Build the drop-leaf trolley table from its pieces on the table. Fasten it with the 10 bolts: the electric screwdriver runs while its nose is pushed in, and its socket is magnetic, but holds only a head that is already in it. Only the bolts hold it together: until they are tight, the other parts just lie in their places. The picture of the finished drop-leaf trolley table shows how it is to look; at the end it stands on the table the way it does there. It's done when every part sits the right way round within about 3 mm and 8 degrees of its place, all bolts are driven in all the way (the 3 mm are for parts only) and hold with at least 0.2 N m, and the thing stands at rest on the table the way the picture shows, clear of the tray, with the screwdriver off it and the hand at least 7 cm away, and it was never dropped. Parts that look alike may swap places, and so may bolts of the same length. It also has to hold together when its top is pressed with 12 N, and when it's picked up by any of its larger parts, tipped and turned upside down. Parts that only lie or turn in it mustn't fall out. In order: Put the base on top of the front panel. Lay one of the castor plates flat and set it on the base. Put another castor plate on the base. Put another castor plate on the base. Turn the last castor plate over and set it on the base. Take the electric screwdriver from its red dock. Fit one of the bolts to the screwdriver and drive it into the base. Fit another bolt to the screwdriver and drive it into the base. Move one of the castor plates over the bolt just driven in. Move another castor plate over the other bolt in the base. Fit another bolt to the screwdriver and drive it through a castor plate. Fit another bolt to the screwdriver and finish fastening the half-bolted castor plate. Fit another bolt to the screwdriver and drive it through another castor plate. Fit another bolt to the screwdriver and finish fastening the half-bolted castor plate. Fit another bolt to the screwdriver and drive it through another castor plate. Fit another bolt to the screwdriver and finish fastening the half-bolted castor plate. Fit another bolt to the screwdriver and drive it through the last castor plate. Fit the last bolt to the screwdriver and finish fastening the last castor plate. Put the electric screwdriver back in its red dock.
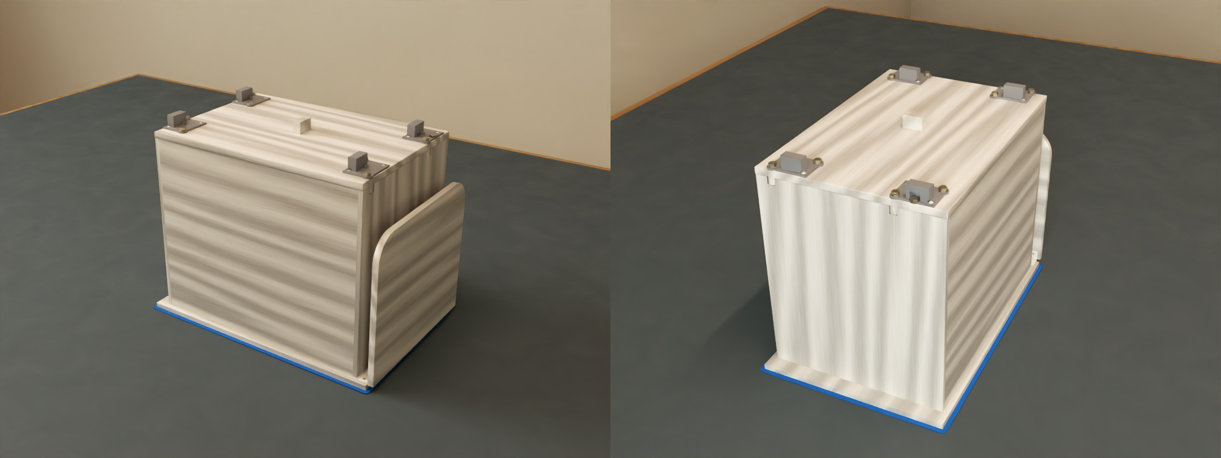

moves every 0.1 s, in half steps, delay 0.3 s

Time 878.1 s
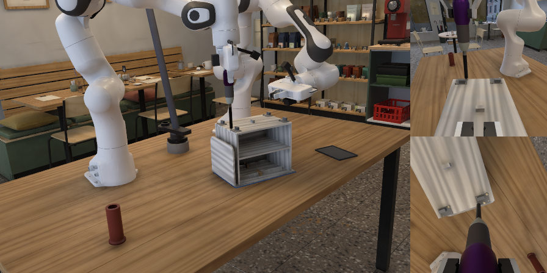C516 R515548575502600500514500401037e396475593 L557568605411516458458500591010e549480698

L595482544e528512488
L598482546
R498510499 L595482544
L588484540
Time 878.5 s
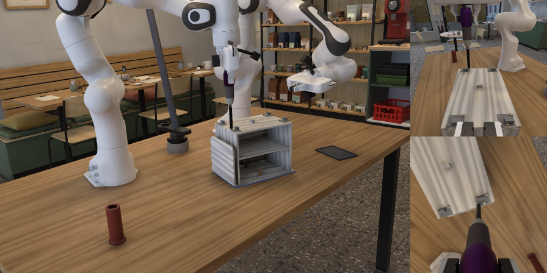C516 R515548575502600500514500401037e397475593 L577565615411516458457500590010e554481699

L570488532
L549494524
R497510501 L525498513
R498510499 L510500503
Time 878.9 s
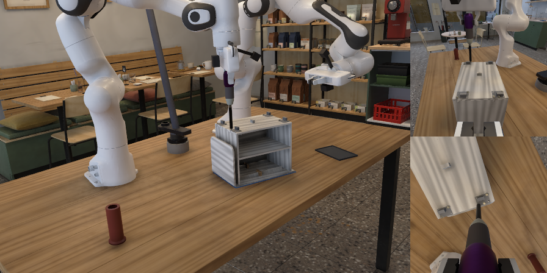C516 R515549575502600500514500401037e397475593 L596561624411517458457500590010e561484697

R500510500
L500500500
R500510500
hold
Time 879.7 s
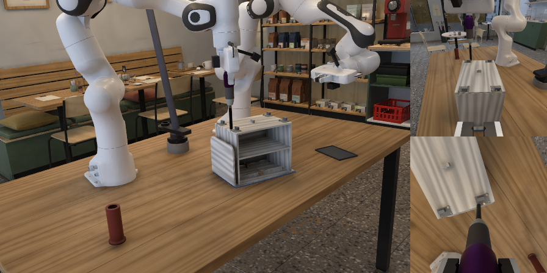C516 R515549575502600501514500401037e397474593 L601560626411516458458500591010e564486696

hold
R497510501
hold
R499510502
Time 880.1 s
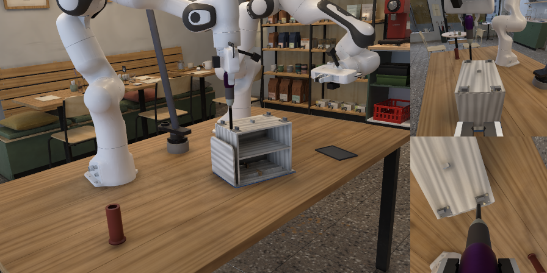C516 R515549575502600501514500401037e397474593 L601560626411516458458500591010e564486696

R499512502
hold
hold
R498512499
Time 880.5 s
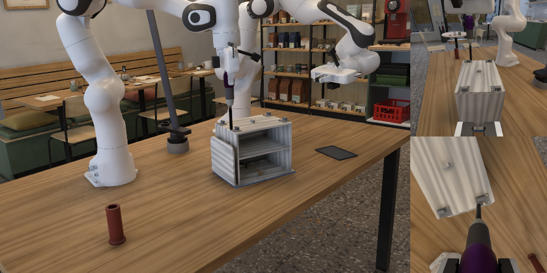C516 R515549575502600500514500401037e397474593 L601560626411516458458500591010e564486696

hold
hold
hold
R499510502
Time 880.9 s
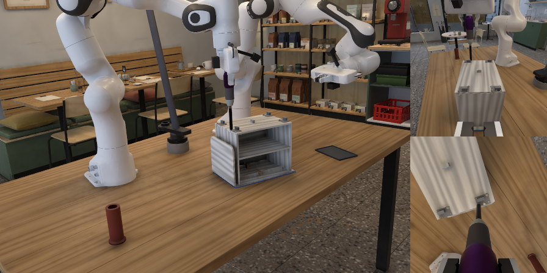C516 R515550575502600500514500401037e397474593 L601560626411516458458500591010e564486696

hold
hold
hold
hold
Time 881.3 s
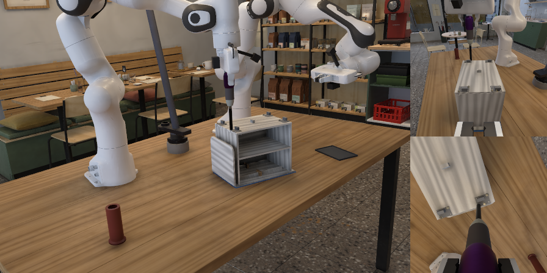C516 R515550575502600500514500401037e397474593 L601560626411516458458500591010e564486696

hold
hold
hold
hold
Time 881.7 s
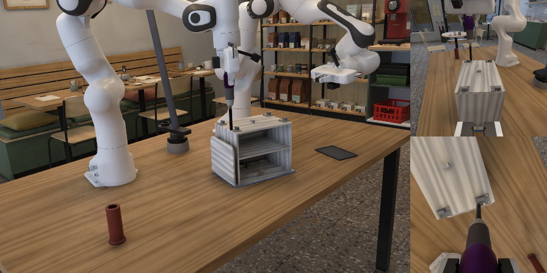C516 R515550575502600500514500401037e397474593 L601560626411516458458500591010e564486696

hold
hold
hold
hold
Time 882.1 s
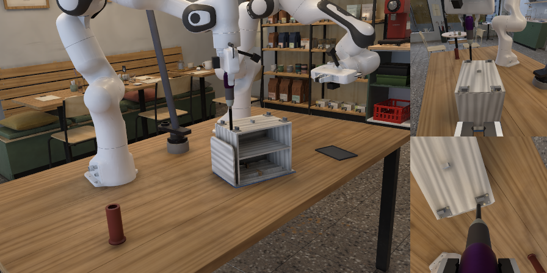C516 R515550575502600500514500401037e397474593 L601560626411516458458500591010e564486696

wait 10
R497504501
R497498501
R497488501
R498480503
R498462503
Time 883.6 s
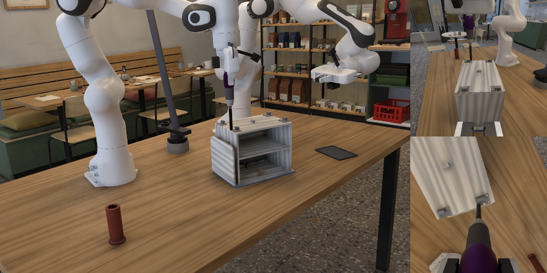C516 R515549575502600500514500401037e397474593 L601560626411516458458500591010e564486696

R501452503
R496448495
R486450485
R468466465
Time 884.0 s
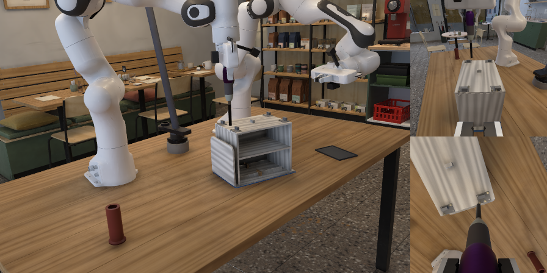C516 R515544576502600501514500401037e396475593 L601560626411516458458500591010e564486696

R448490446
R433508433e447512492
R428510425
R428512421
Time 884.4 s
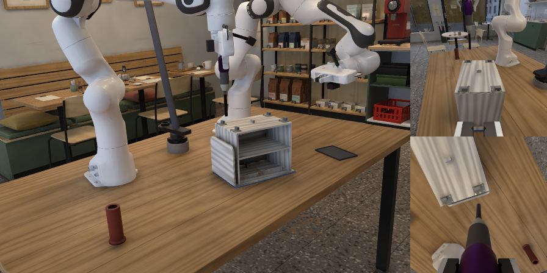C516 R510536571502600500514500401037e392475593 L601560626411516458458500591010e564486696

R428516418
R424520416
R423520415
R424520416
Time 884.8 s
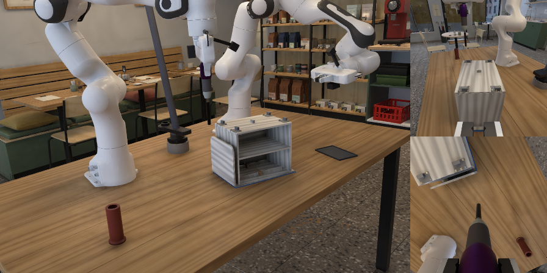C516 R495539555502600501514501401037e381478592 L601560626411516458458500591010e564486696

R428520418e471512502
R428518418
R429518416
R428518418
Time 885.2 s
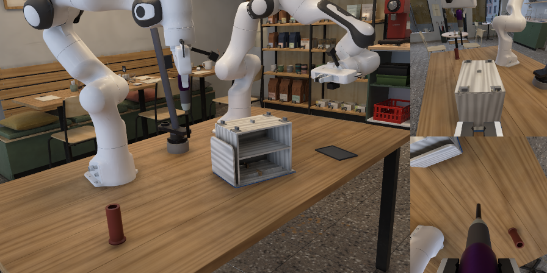C516 R478544537502600501514501401037e373481594 L601560626411516458458500591010e564486696

R425516419
R424514420
R423516422e493504496
R425516423
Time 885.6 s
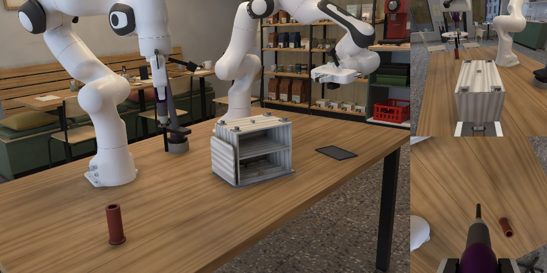C516 R463548520502600501514501401037e369482594 L601560626411516458458500591010e564486696

R425514423
R422514424
R419520422
R434534435e511496481
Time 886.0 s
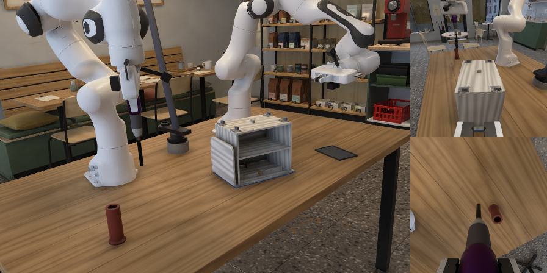C516 R447552504503600501514501401037e367483594 L601560626411516458458500591010e564486696

R455552455
R480552474
R495540488
R502520497
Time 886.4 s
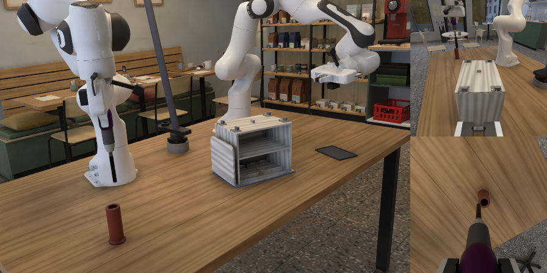C516 R431558489503600501514501401037e370482591 L601560626411516458458500591010e564486696

R503508499
hold
hold
hold
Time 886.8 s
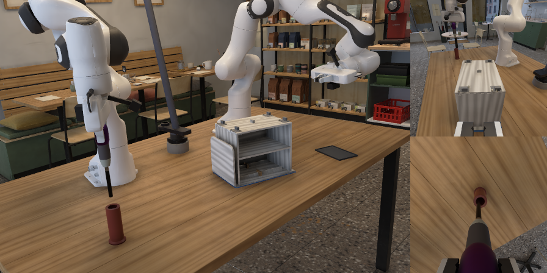C516 R430565487502600501514500401037e373481588 L601560626411516458458500591010e564486696

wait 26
R500504500
R500516500
R500530500
R500540500
R499550502
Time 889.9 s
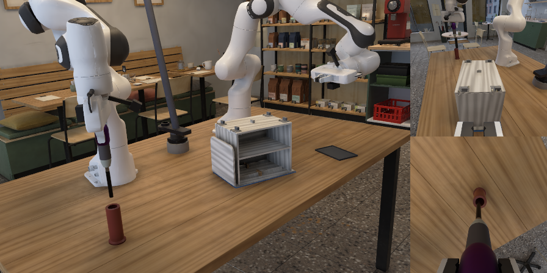C516 R430566487502600501514500401037e373481588 L601560626411516458458500591010e564486696

R500560500
R498568499
R497570498e539494470
R498566499
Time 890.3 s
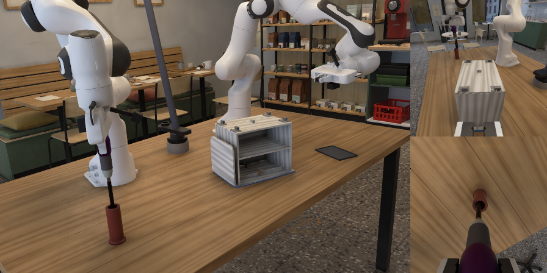C516 R430574487502600501514500401037e376480585 L601560626411516458458500591010e564486696

R501556498
R502540497
R502524497
R501514498
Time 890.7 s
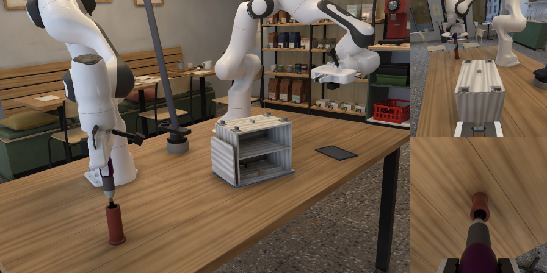C516 R429589487502600501514501401037e385478579 L601560626411516458458500591010e564486696

R500510500
R498506499
hold
R498500499
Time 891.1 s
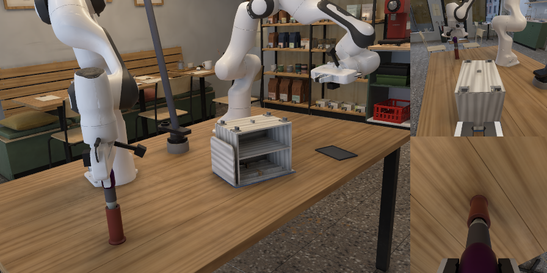C516 R430596486502600501514500401037e393478576 L601560626411516458458500591010e564486696

hold
hold
hold
hold
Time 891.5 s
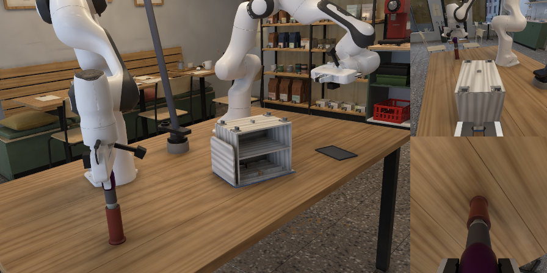C516 R430597486503600501514500401037e394478575 L601560626411516458458500591010e564486696

hold
R498502499499500502524
hold
hold
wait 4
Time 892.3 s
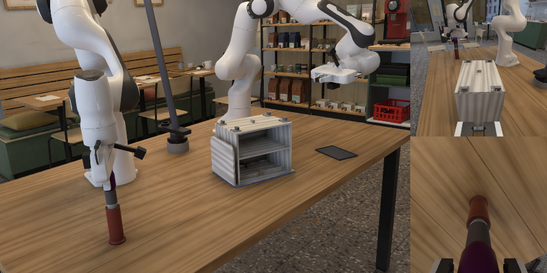C516 R430597486502600500514500401055e394478575 L601560626411516458458500591010e564486696

hold
R502498501
R502492501
R500480500
R500460500
R500444500
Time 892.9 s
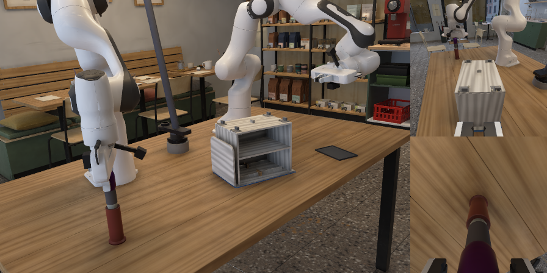C516 R430597486502600500514500401061e394477576 L601560626411516458458500591010e564486696

R500434500
R500436500
R498452499
R498470499
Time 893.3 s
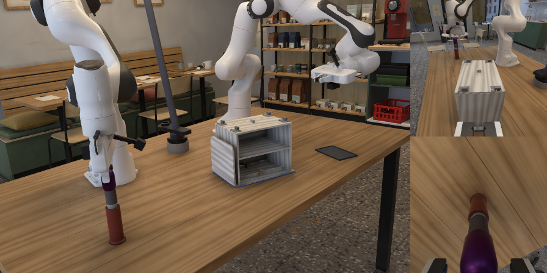C516 R430589486502600500514500401061e386478579 L601560626411516458458500591010e564486696

R498488499
hold
hold
R500500500
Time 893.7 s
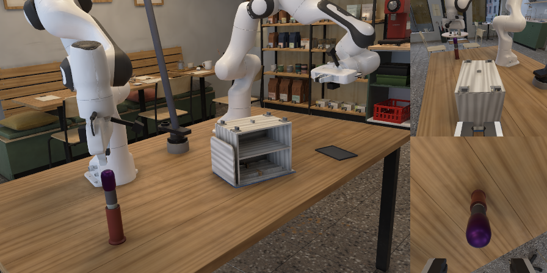C516 R430579486502600500514500401061e379479584 L601560626411516458458500591010e564486696

hold
hold
hold
hold
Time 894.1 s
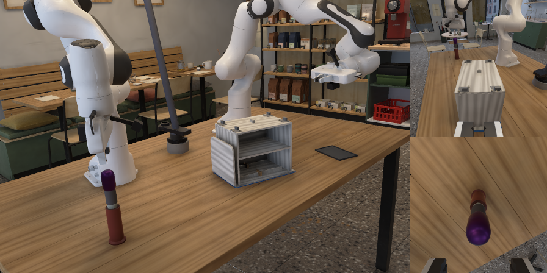C516 R429578486502600500514500401061e379479584 L601560626411516458458500591010e564486696

hold
hold
hold
hold
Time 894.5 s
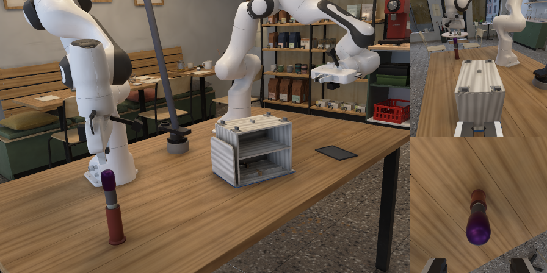C516 R429578486502600500514500401061e379479584 L601560626411516458458500591010e564486696

done
